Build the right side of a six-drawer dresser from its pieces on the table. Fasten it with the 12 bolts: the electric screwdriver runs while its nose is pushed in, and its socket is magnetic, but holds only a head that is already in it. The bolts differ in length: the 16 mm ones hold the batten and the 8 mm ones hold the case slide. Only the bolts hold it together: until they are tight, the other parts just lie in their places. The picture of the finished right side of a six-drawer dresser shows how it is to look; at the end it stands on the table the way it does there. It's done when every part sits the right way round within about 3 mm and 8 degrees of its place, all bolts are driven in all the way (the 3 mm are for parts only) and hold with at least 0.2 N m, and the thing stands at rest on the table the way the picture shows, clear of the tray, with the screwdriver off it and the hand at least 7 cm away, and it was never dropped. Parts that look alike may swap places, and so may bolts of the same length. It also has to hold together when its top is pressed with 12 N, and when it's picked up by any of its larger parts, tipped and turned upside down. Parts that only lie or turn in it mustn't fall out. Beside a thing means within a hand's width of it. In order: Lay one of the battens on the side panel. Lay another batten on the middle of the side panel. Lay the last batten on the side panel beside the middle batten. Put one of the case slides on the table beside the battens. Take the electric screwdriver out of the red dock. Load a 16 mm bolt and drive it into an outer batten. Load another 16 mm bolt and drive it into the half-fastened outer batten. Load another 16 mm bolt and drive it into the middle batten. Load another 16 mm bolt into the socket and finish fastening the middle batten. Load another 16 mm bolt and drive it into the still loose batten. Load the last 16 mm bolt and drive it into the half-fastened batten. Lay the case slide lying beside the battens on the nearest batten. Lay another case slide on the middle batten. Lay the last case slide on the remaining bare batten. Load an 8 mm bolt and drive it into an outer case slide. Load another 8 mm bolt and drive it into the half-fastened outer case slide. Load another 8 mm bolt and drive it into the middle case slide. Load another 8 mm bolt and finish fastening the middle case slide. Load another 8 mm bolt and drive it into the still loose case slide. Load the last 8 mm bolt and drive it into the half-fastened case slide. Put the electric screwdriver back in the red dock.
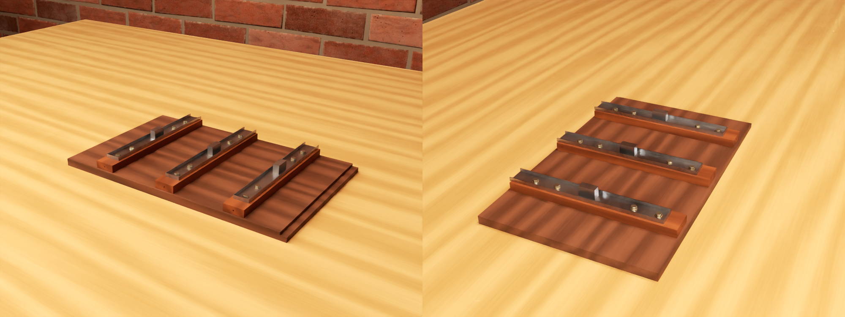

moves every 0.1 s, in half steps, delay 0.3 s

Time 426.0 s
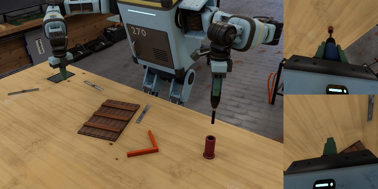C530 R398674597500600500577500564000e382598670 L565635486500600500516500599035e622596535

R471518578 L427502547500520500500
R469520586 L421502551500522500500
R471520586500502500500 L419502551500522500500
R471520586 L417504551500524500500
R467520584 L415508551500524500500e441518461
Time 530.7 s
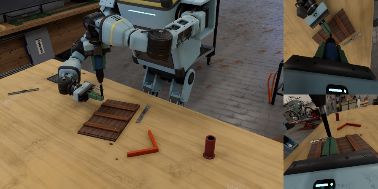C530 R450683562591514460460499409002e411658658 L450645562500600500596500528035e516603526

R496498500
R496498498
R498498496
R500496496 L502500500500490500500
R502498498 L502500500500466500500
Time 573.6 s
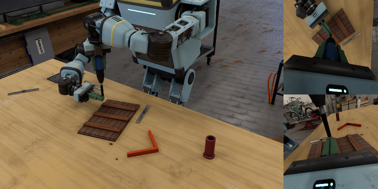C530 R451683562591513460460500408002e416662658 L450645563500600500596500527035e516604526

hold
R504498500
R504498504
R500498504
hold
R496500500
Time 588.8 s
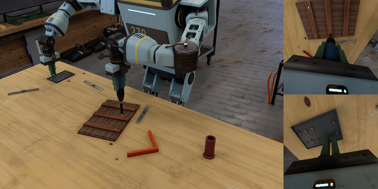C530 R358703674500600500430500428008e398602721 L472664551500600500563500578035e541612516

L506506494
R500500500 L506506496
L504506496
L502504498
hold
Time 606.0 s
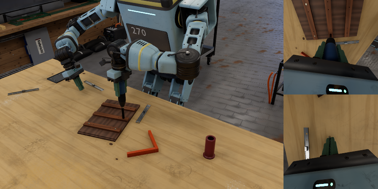C530 R417700613539590483450505413002e399641697 L474671550500600500563500578035e543620517

R567498431492496488500
R565498433492496488500
R567500433492496488500
R567498433490496488500
R567498435490496488500
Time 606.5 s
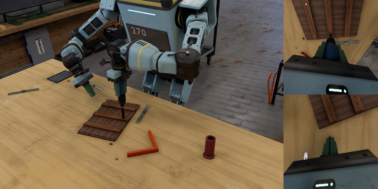C530 R436699594550583478455504411002e404653681 L474671550500600500563500578035e543620517

R567498433490498488500
R565500437492498490500
R557506447494496492500
R547512455494498492500
R530518468494500494500
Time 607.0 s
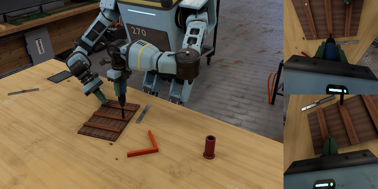C530 R452699577559576474458502409002e410659668 L474671550500600500563500578035e543620517

R516522482
R506522492
R500520498
R500514500 L500506500
R500510500 L500504500
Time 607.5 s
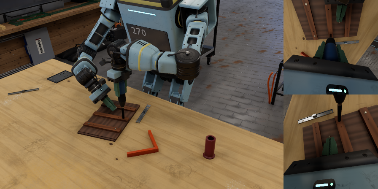C530 R463703566564571471459500409002e417663658 L474671550500600500563500578035e543620517

L500498500
R498510500502500500500 L500494500
L500492498
L498486498
L498484498
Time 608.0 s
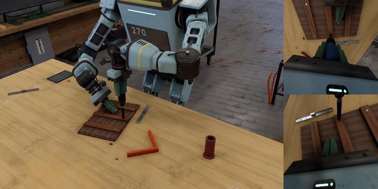C530 R463705566565570471459499409002e418664658 L474670550500600500563500578035e543620517

L500490500
L500496500
hold
hold
hold
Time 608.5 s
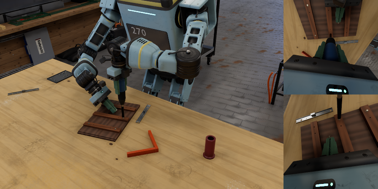C530 R463705566565570471460500409002e418664658 L474668550500600500563500578035e543619516

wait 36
R500508500 L500496500
R500502500 L500490498
R500494500500500500500 L498480500500502500500
R498480498498500494500 L490466504500508500500
R492468496494500488500 L480456512500516500500
R486468494492500482500 L464448519500524500500
R482474492490500476500 L450442525500534500500
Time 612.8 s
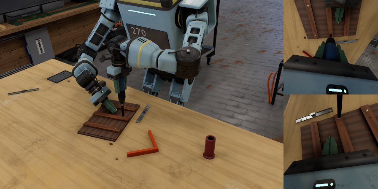C530 R463704566565571471460500409002e418664658 L474666550500600500563500578035e543618516

R480478490488500472500 L442444527500542500500
R480478488486500470500 L440446529500546500500
R482480488486500470500 L444454529500542500500e440458523
R480482488486500468500 L448462527500538502500e448446521
R478482490486500468500 L458474521500530502500
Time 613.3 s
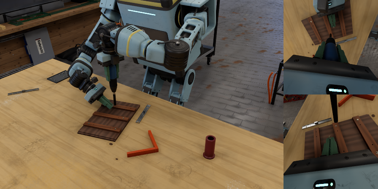C530 R459696563578552465460500409002e418664660 L461651556500600501584500554035e526609520

R478480490488500470500 L472486516500520500500
R482482490490500474500 L484496510500512500500
R486486492490500480500 L494502504
R492490496492500486500 L500504500
R494492496496500492500 L502502500
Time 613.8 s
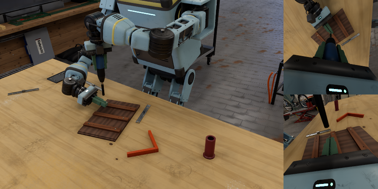C530 R453691560589523461460500409002e422666656 L450644563500600501596500528035e516601525

R498494498
L500500500
hold
hold
hold
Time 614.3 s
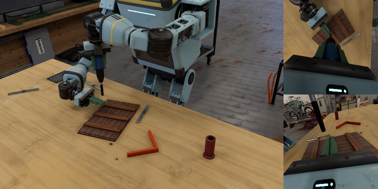C530 R451688559591513460460499409002e423666654 L450644563500600501596500528035e517602525

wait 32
R498496504
R498490510502500500500
R498484512
R498482512
R498484510
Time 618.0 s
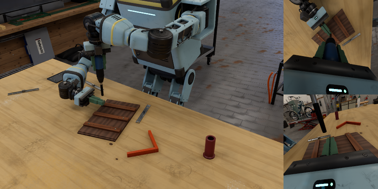C530 R451687560591513460459500409002e423666655 L450645563500600501596500528035e517602525

R500486506500500498500
R500490502
R500492500
R500492500
R500494500
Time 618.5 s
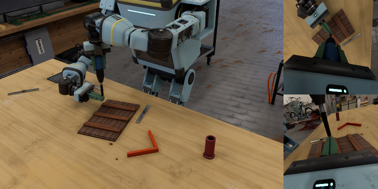C530 R451683562591513460459500409002e421666658 L450645563500600501596500528035e517602525

R498494498
hold
R500496498
R502496498
R502496500
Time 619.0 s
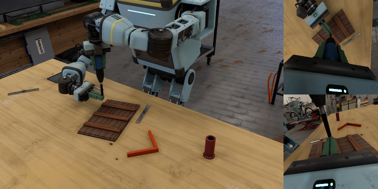C530 R451682562591513460460501409002e421666658 L450644563500600500596500528035e517601525

R502496502
R500498504
R498498504
R496496502
R496496500
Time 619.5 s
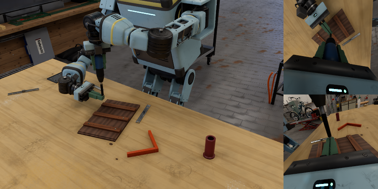C530 R451682563591513460459500409002e421666659 L450644563500600501596500528035e516601525

R496496498
R500498496
L500502500500478498500
R502498500 L500502502500452500500e500496502
R502498502 L500502502500438500500
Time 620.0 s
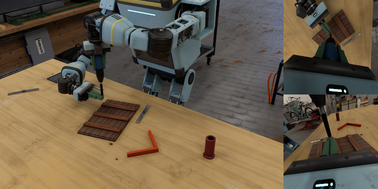C530 R450682562591513460460500409002e421666658 L450644563499600501596500528035e517601525

L500500500500436500500
L500504500500436500500
L498500498500436500500
R500496500 L498500498500436500500
L500498500500436500500e500498498
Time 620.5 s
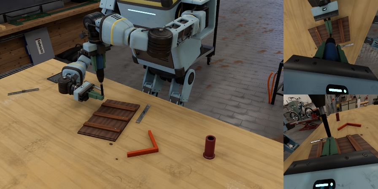C530 R451682562591513460459500409001e421665658 L450644563500600500572500569035e516601526

L502498500500436500500
L500498500500438500500
L500498500500458500500
L500500500500484500500
hold
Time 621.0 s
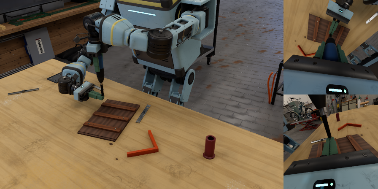C530 R451682562591513460460500409002e421666658 L450644562500600500514500599035e516602526

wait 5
R500500500
R500504500
hold
R500504500
hold
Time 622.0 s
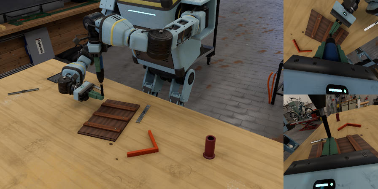C530 R451682562591513460460500409001e421666658 L450645562500600500507500600035e516602526

hold
hold
hold
hold
hold
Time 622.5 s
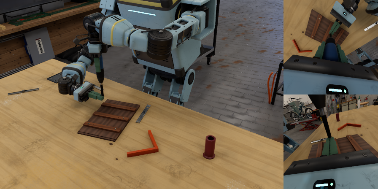C530 R451683562591512460460500409001e421666658 L450645562500600500507500600035e516603526

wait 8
R500500502
R500498502 L500496502500506500500
L500496500500522500500
R500500500500500500514 L500498500500532500500
R500502500500500500507 L500498500500522500500
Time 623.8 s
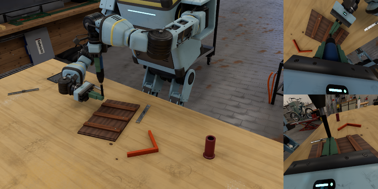C530 R451682562591513460460500409001e421666658 L450645562500600500508500600035e516602526

R500500500
hold
hold
hold
hold
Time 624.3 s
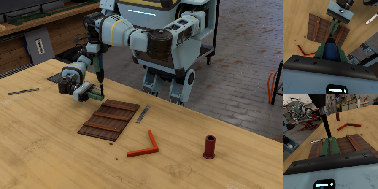C530 R451682562591513460459500409007e421666658 L450645563500600500524500597035e516602526

R496500502
R488502506
R474504512498500504500
R460506521496502508500 L498500500500502500500
R450506533492504514500 L494508500500508500500
R443508545486506524500 L488518502500518500500
